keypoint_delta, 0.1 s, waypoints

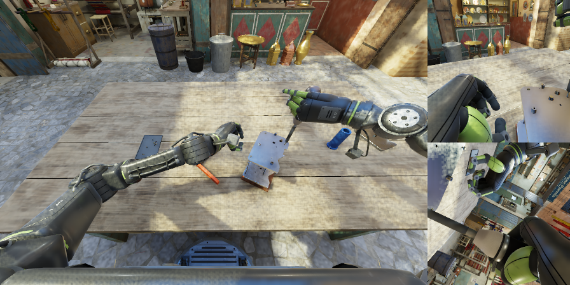R 245 282 397, -17 26 95, -98 0 -18, 0, tips 14 41 123, 21 47 124, 4 45 122, -12 47 122, -27 89 109. L 104 422 358, 66 74 12, -12 26 -96, 5, tips 18 -32 106, 18 -61 108, 6 -43 74, -10 -40 66, -21 -39 59. Base. Head 0 50. Camera 580, 0 77 64, 100 0 0

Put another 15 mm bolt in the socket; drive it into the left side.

R500500500501502500501502500t510525489i497475485m500498499r500500500l500500500 L501498500499501497499498505t500500500i500500500m500500499r500500499l500500499 B500500500 E502500
